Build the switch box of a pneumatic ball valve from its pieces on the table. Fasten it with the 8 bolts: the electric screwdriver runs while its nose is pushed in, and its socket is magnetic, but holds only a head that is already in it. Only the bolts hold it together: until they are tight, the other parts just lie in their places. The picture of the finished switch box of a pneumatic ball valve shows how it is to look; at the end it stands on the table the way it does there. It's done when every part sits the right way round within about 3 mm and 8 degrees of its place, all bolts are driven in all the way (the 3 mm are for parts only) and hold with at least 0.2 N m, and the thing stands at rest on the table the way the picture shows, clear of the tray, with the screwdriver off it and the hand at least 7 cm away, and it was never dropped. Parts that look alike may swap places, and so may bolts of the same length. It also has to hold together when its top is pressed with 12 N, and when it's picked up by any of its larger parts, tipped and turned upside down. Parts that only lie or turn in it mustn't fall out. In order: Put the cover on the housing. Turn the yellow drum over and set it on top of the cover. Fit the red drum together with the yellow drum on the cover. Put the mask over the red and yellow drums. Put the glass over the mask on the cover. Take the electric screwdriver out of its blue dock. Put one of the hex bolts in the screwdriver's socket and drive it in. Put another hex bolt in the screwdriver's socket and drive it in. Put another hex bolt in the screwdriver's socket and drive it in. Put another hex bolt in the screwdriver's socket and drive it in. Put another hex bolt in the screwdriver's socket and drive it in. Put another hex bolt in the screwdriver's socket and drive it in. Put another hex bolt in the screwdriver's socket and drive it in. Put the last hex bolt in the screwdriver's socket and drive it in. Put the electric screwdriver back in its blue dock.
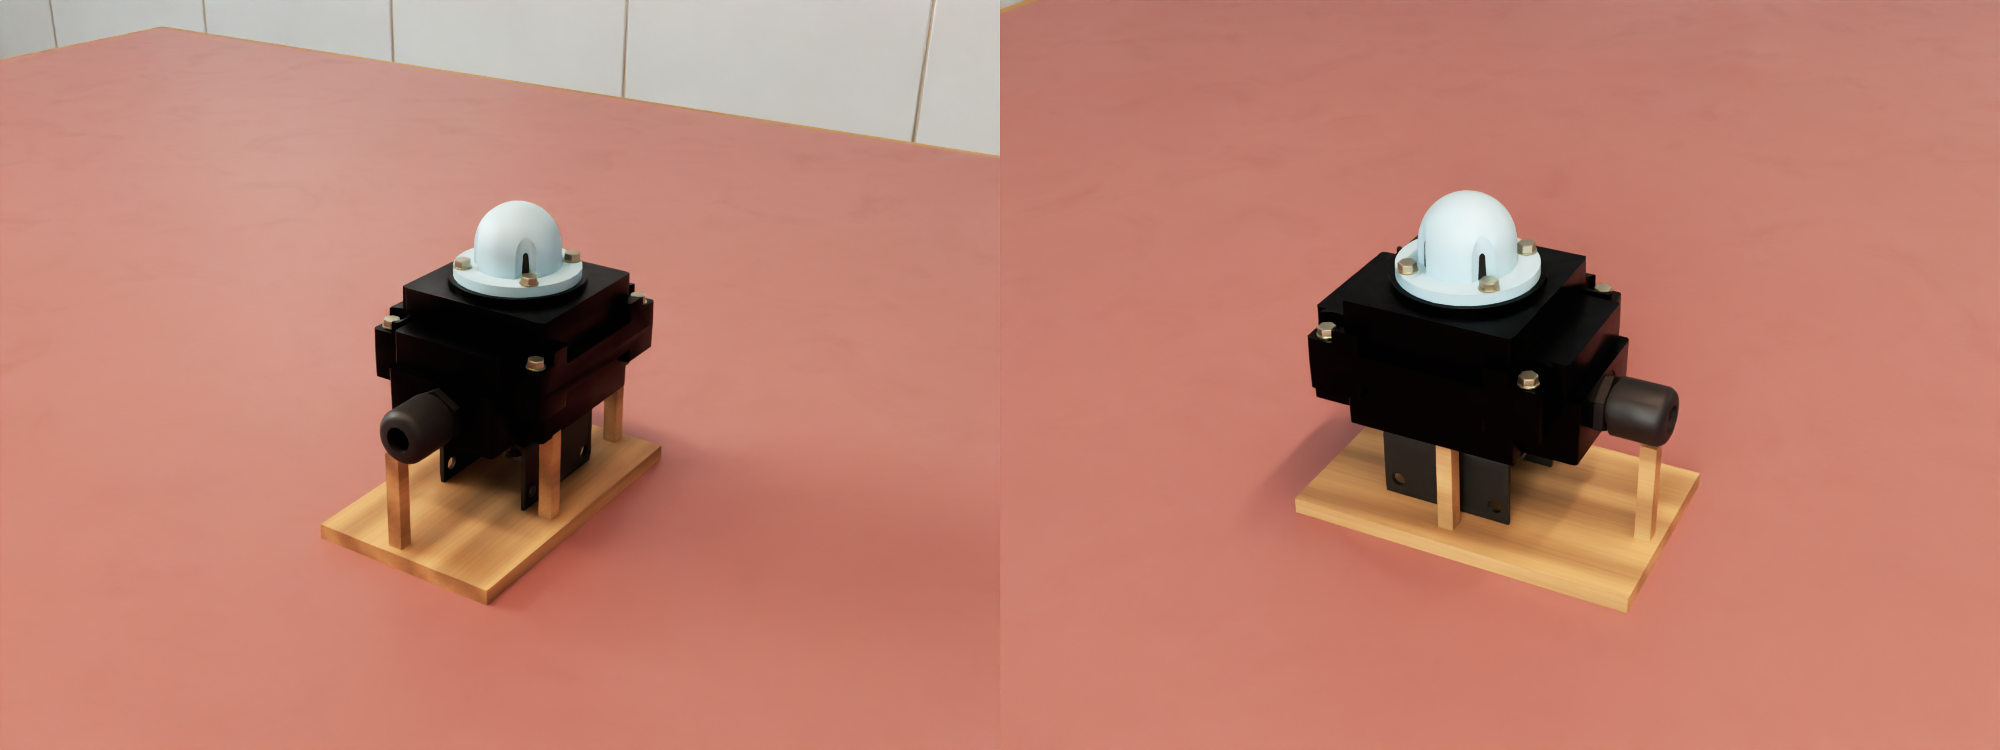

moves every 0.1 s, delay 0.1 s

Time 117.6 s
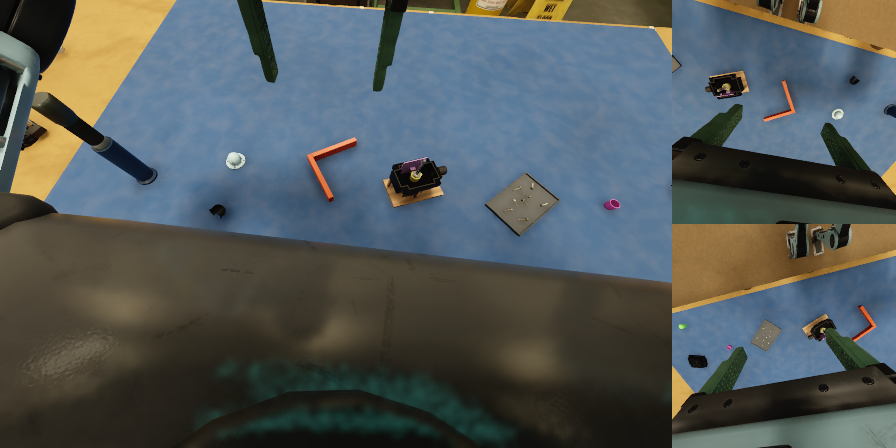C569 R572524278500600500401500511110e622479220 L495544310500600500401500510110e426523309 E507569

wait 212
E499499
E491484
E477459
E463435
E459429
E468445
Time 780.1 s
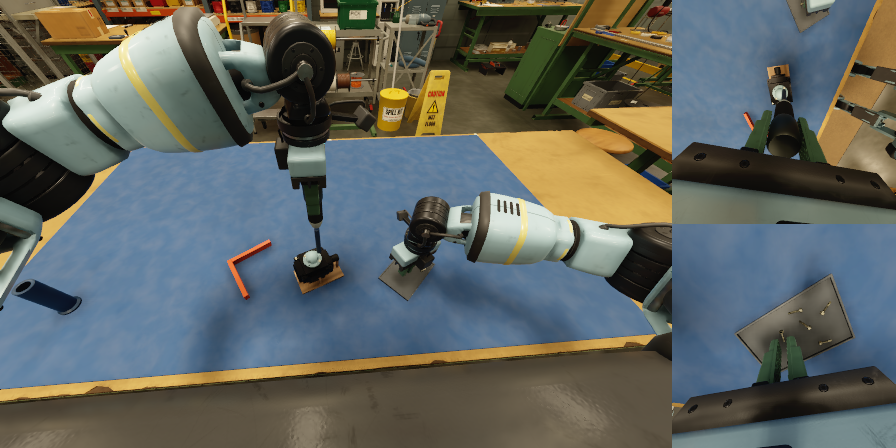C551 R546641323500600500587500549010e611567287 L489572321500600500508500400035e418532294 E496550

R500508500
R500506500
R500504500
hold
R500501499
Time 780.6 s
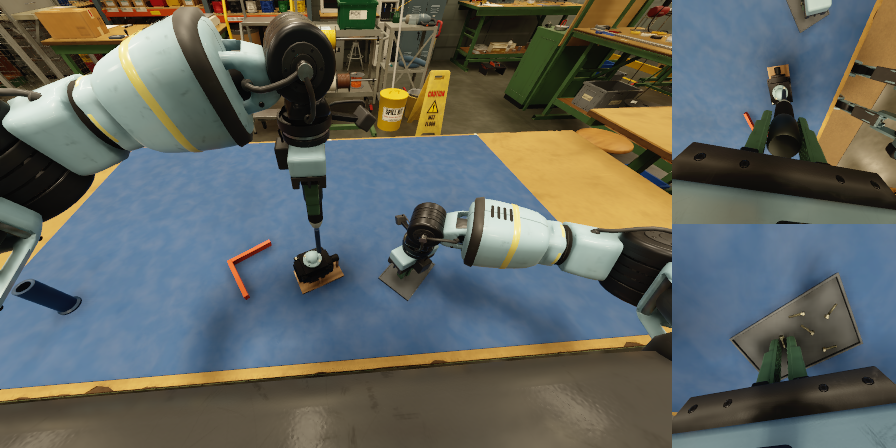C551 R546644323500600500587500549010e611569287 L489572321500600500508500400035e418532294 E496550

R500501499500501500490
hold
hold
hold
R500501500
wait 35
R500497500 L503496500
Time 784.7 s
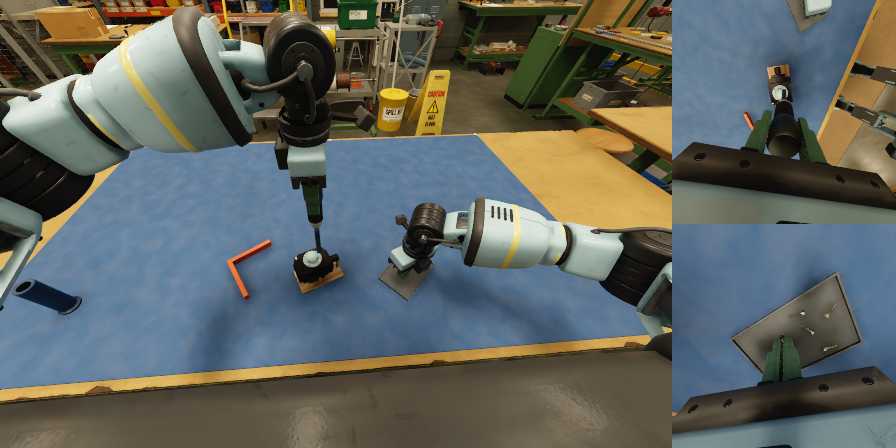C551 R546644323500600500588500548002e611569287 L489572321500600500508500400035e418532294 E496550

R500492500500499500500 L508492501
R498485501499496504500 L519487503
R494481500498493508500 L530485505
R488481501498488514500 L536486506
R483484501499482521500 L537489506
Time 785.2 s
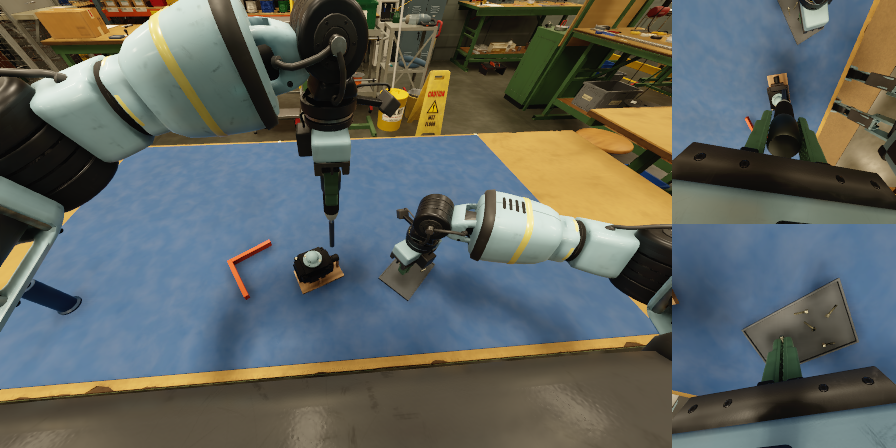C551 R544638323492600498583508555002e613567286 L498567323500600500508500400035e426529295 E496550

R480486501500480524500 L525498504
R480487501501480525500 L510507501
R479487501503481525500 L501508501
R479487501505482526500
R480486501507483526500
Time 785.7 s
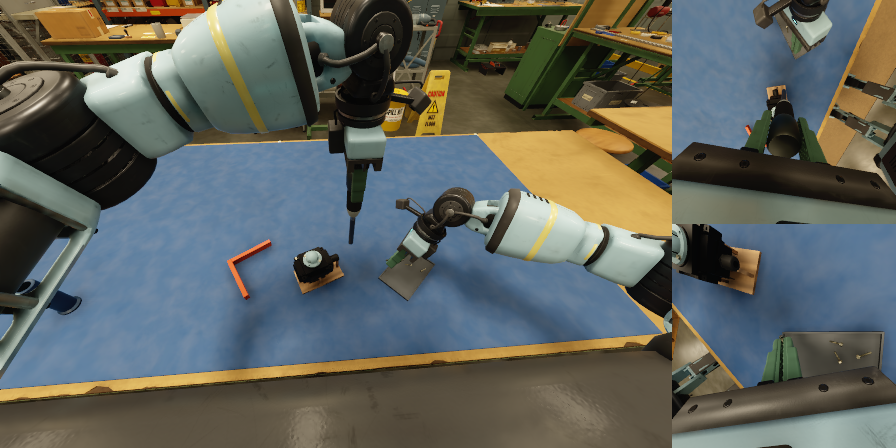C551 R533630324451587489547537580002e618568281 L507568324500600500508500400035e437528296 E496550

R481486501508483526500
R480486501509484527500
R480486502511486527500
R481486502512488527500
R480486501513489527500
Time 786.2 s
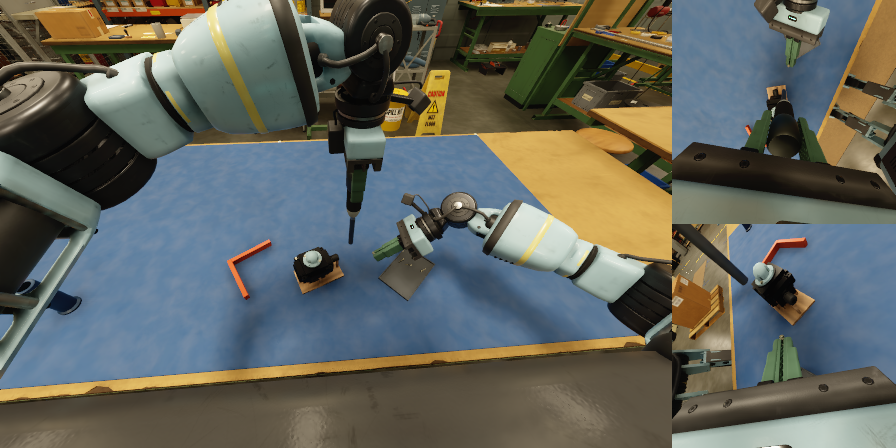C551 R523622325419556482503534594002e617578277 L507568324500600500508500400035e437528296 E496550

R480486500514491528500e485524494
R481486501514493527500
R480488500513495524500
R480491499511497519500
R483494498506499511500
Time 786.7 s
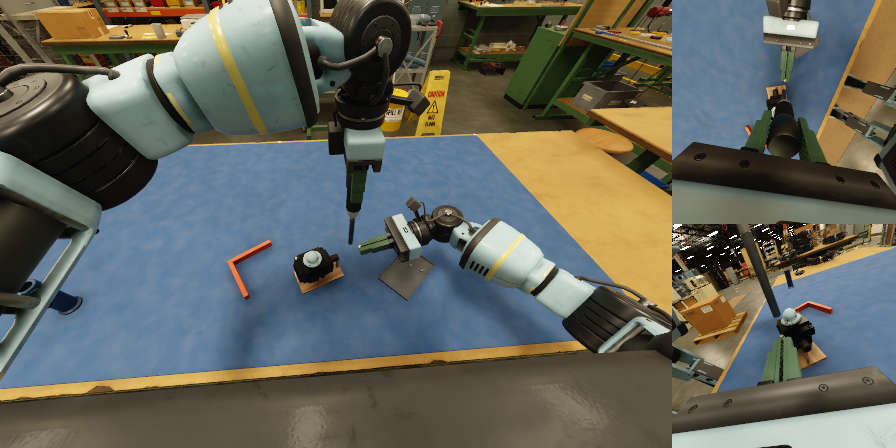C551 R512615325404517479479505598002e608592274 L507568325500600500508500400035e437529296 E496550

R487498498502499504500
R492500498
hold
hold
R500500500
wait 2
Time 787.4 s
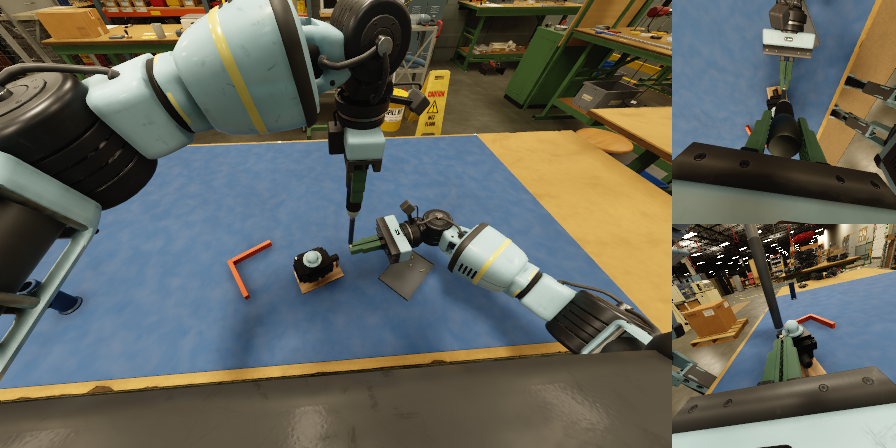C551 R507614325403511478478500598002e603595274 L507568325500600500508500400035e437529296 E496550

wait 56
L500500500
L500502500
L501505500
R500499500 L501506500
L500505500
L500504500
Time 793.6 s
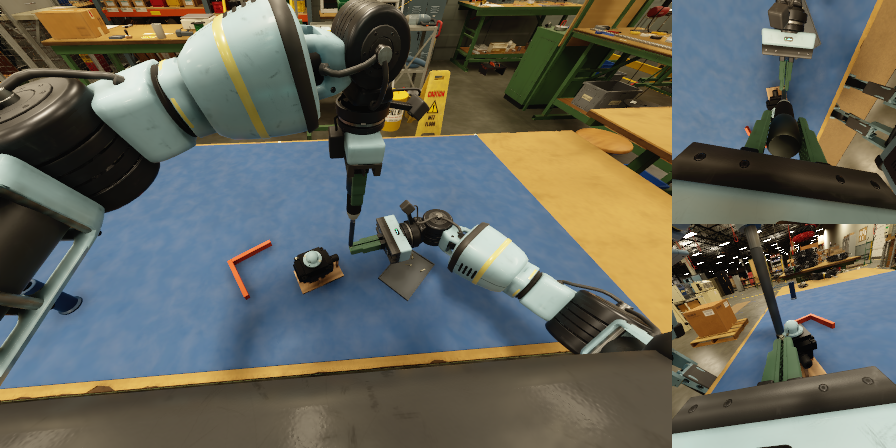C551 R507614325403511478478500598002e603595274 L507570325500600500508500400035e437530296 E496550

L500503500
L501502500
L501502500
hold
L500502500
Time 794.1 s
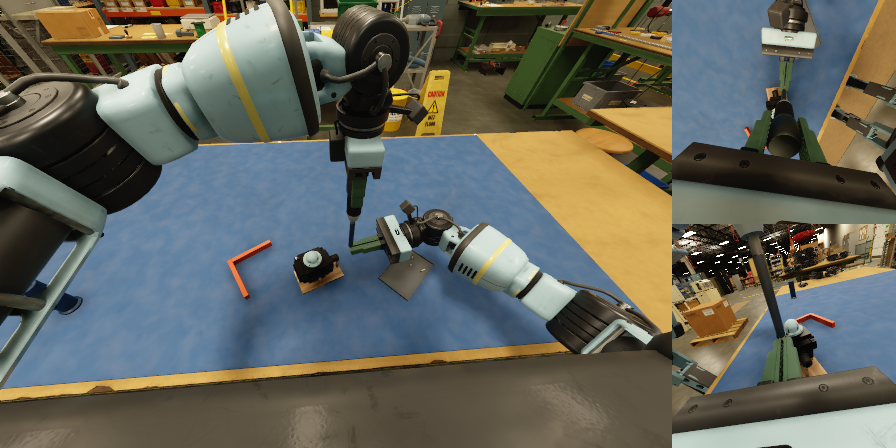C551 R507615325403512478478500598002e603595274 L507571325500600500508500400035e437530296 E496550

L499502500
hold
hold
L500502499
hold
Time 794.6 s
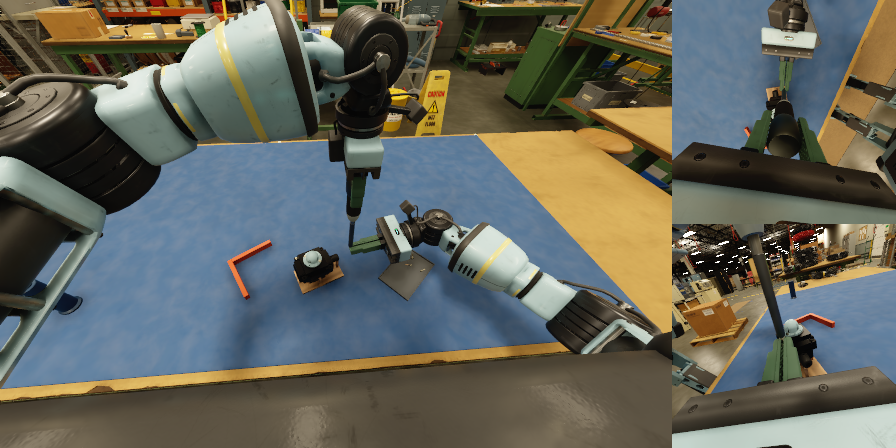C551 R507614325403512478478500598002e603595274 L507571325500600500508500400035e437530296 E496550

hold
L500503500
L500504500
L500507500
L500508500
L500507500
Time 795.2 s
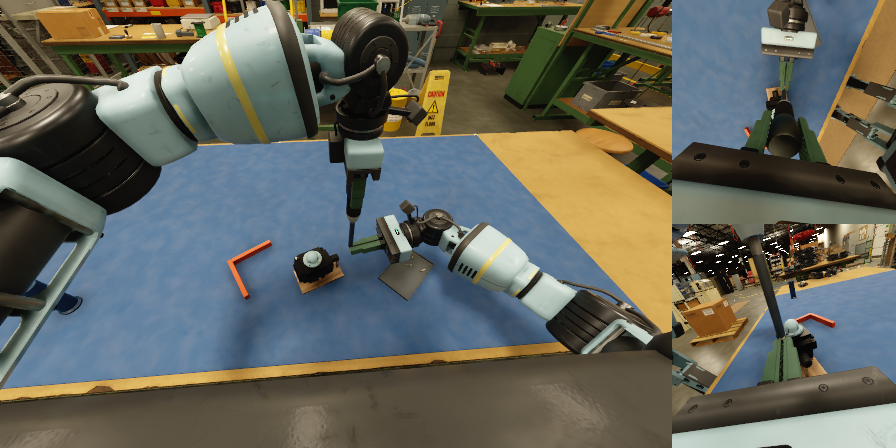C551 R507615325403512478478500598002e603595274 L507572325500600500508500400035e437531296 E496550

L501506500
hold
hold
R499498499500500501500
L501502500
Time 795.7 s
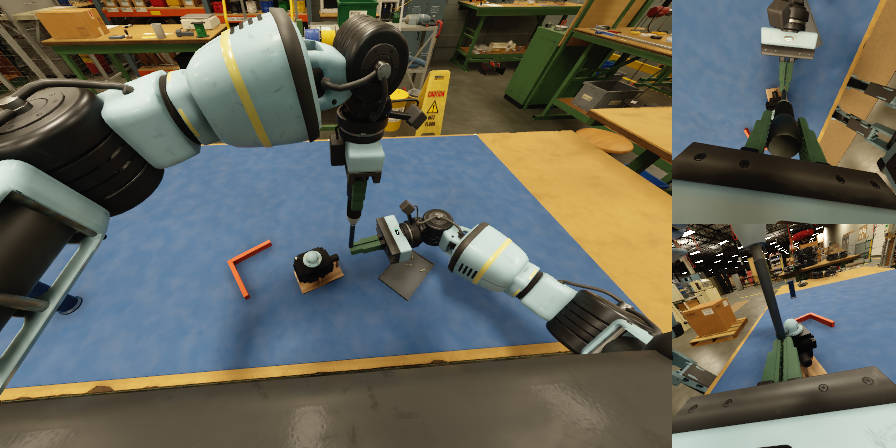C551 R507615325403512478478500598002e603595274 L508573325500600500508500400035e437531296 E496550

R500498500 L501499500
L501498499
hold
hold
hold
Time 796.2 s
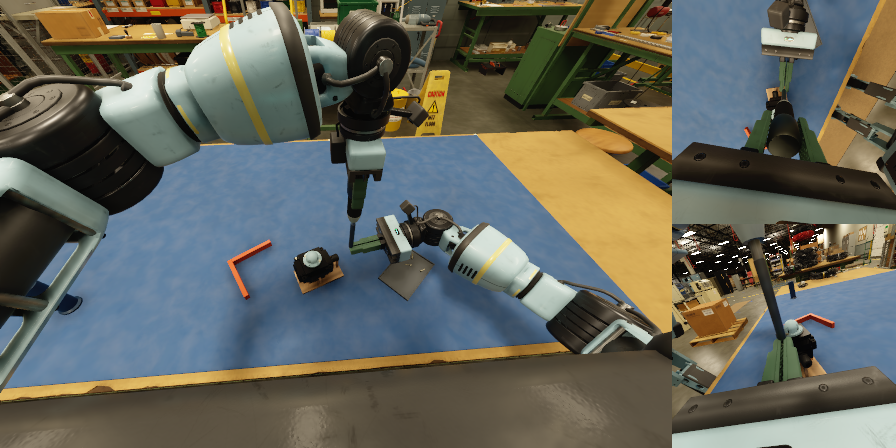C551 R507614325403512478478500598002e604595274 L508572325500600500508500400035e437531296 E496550

hold
hold
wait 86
R500499500500500500514
R500499500500500500510
hold
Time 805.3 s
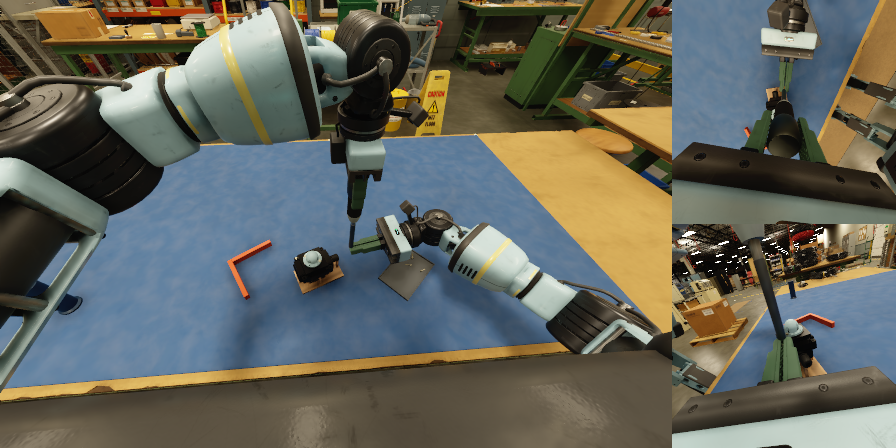C551 R507615325403512478478500598007e604595274 L508572325500600500508500400035e437531296 E496550

R500501499
hold
hold
L500498500
L499498500
L497497500
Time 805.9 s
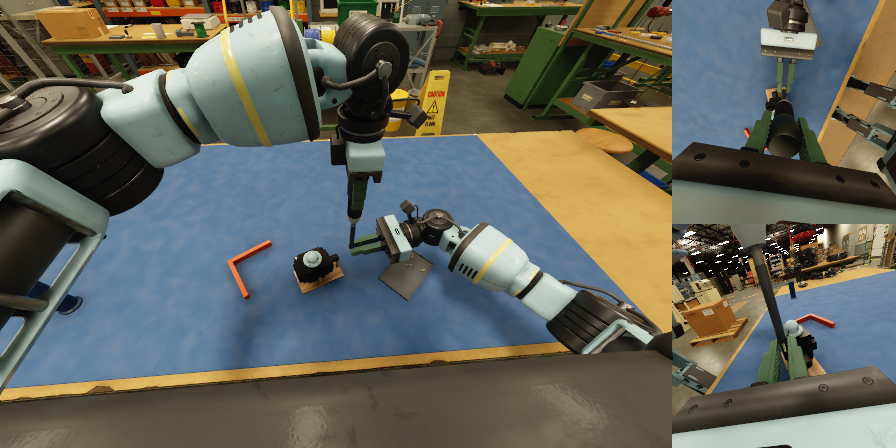C551 R507614325403512478478500598012e604595274 L508573325500600500508500400035e437531296 E496550

L495495499
R500500500500501500488 L490494498
R501499499500502499500 L478494495
R498501497500504496500 L466495491
R487506492501509489500 L457497489
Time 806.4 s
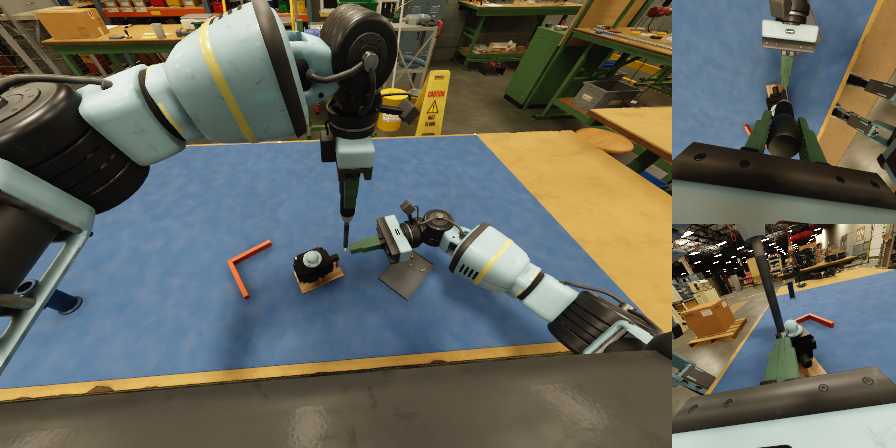C551 R507614325403512480479500598000e604595273 L502571324500600500508500400035e431530296 E496550

R477509489502513486500 L457502489
R475508490502511489500 L463507490
R476508494501507494500 L474511493
R480507497 L487511497
R486505499500501499500 L497509499
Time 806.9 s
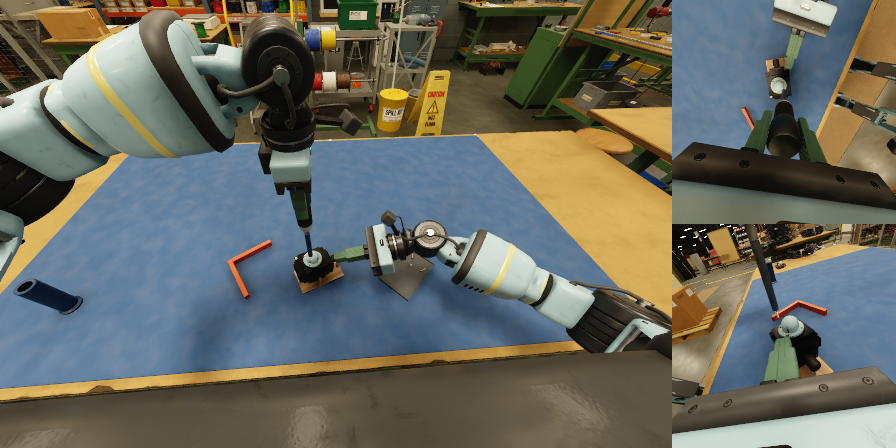C550 R497618320405530497496500600000e608592273 L483573318501600500508500400035e411533293 E496550

R492503500 L501505500
R495503500 L501503500
R497503500
R499504500
R500505499
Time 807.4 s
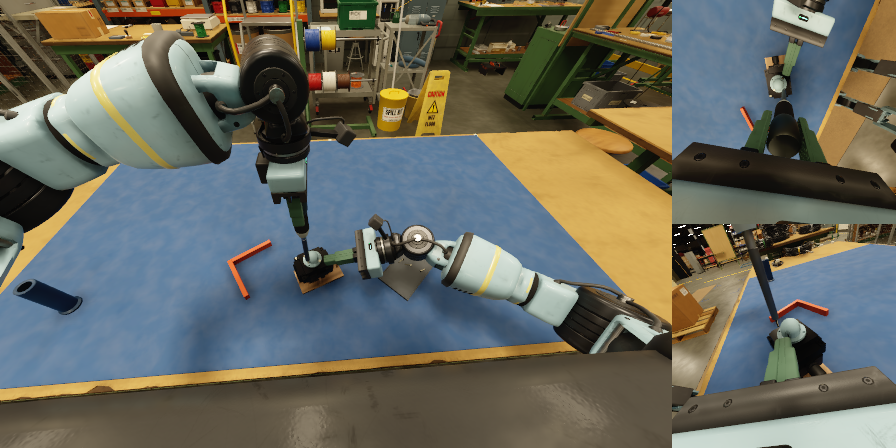C551 R492620320405531497497500600000e605593275 L482576318500600500508500400035e410535292 E496550

R500505499
R499505500
R500507500
hold
hold
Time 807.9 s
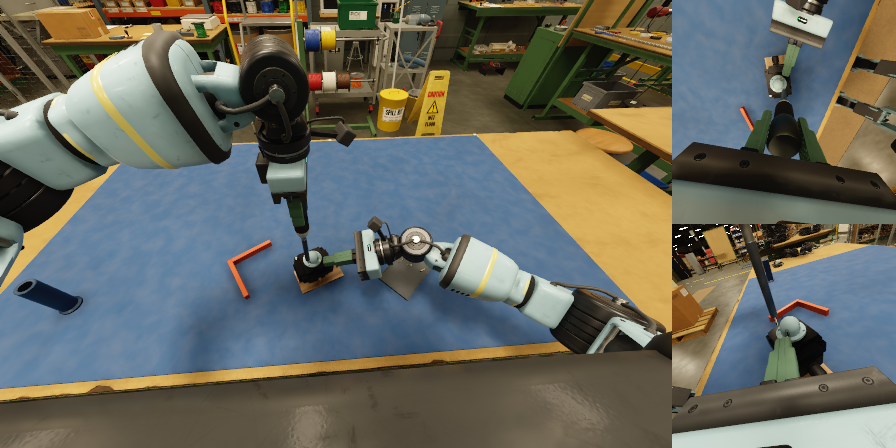C550 R491622320405530498497500600000e604595274 L482576318500600500508500400035e410535293 E496550

hold
hold
hold
hold
hold
hold
hold
hold
L500499501
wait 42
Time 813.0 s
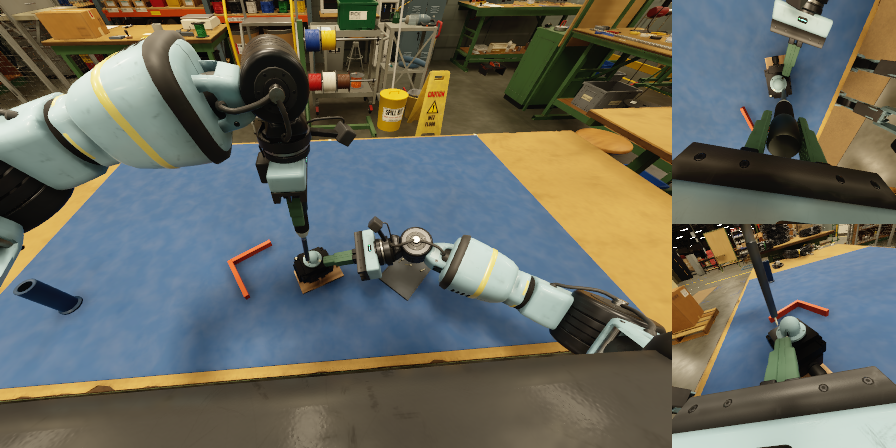C550 R491622320404529498497500600000e604595274 L482576318500600500508500400035e410535293 E496550

hold
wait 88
L500501500
hold
L500501501
L500501501
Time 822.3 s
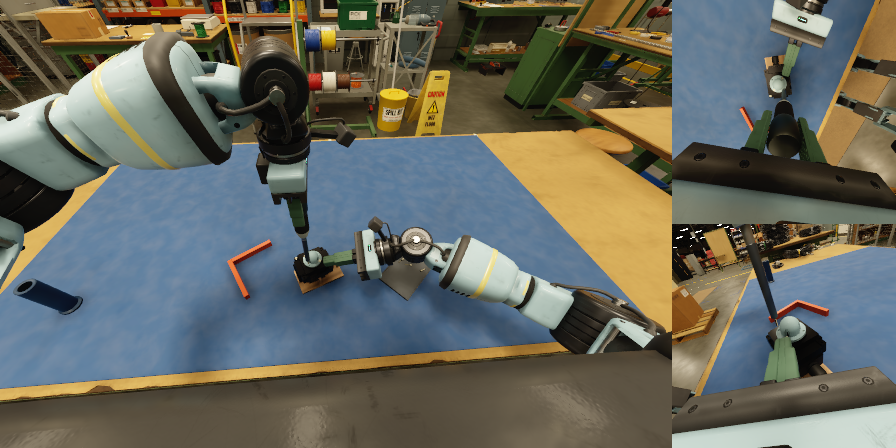C550 R491622320404529498497500600000e604595274 L482577318500600500508500400035e410535293 E496550

L501502500
hold
L500501500
hold
L500501501
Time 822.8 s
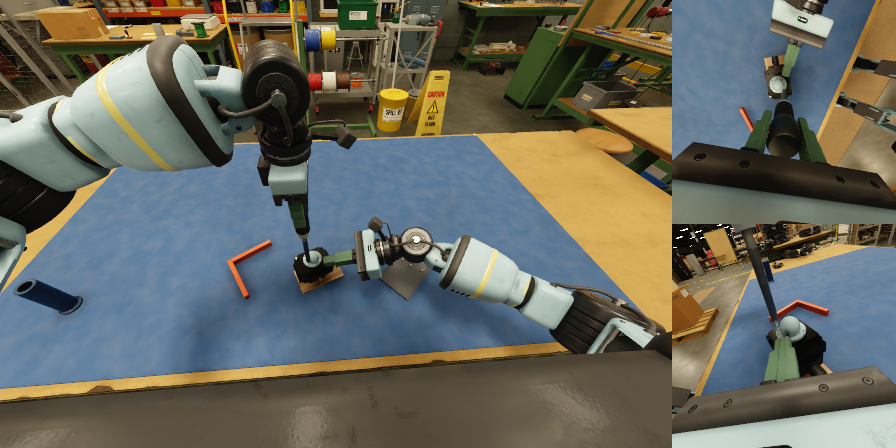C550 R491622320404529498497500600000e604595274 L482578318500600500508500400035e410536293 E496550

L500501501
L500501500
L500501500
L500501500
L500501501
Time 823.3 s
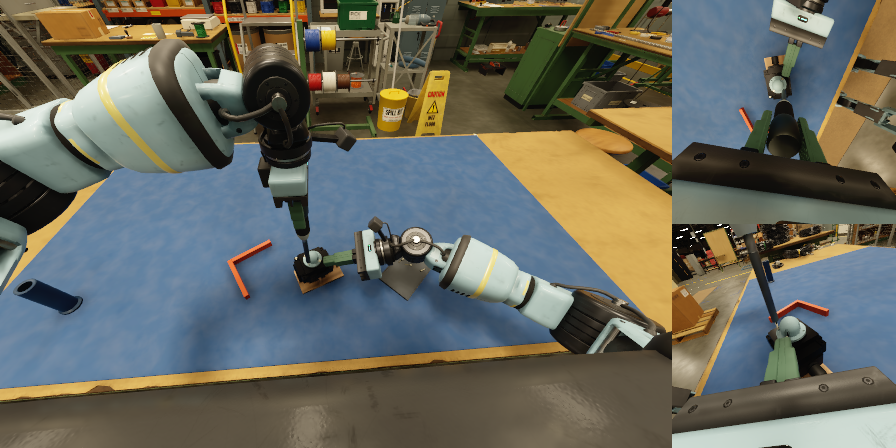C550 R491622320404529498497500600000e604595274 L482578318500600500508500400035e410536293 E496550

L500501501
hold
L501501500
hold
L500501500
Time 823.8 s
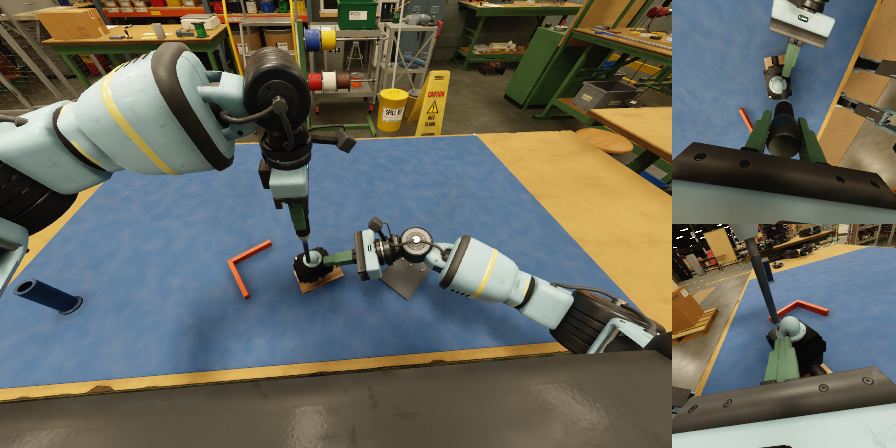C550 R491622320404529498497500600000e604595274 L482579318500600500508500400035e410537293 E496550

L500501501
hold
hold
L500499500
hold
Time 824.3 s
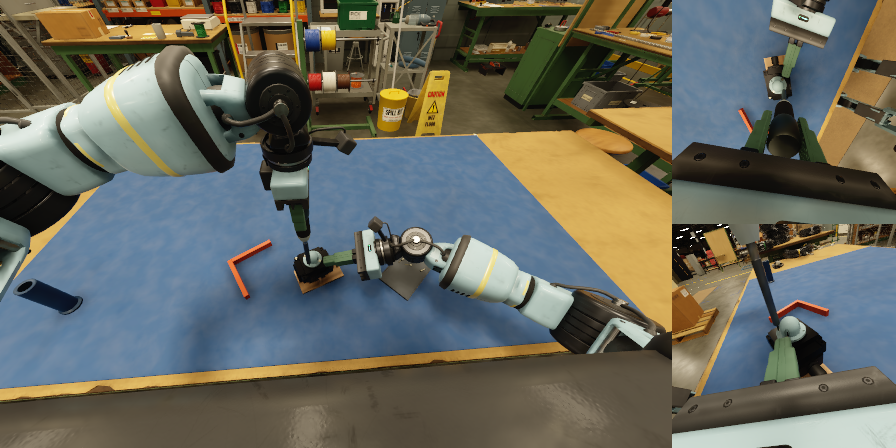C550 R491622320404529498497500600000e604595274 L482580318500600500508500400035e410537293 E496550

Le502515502
hold
hold
hold
hold
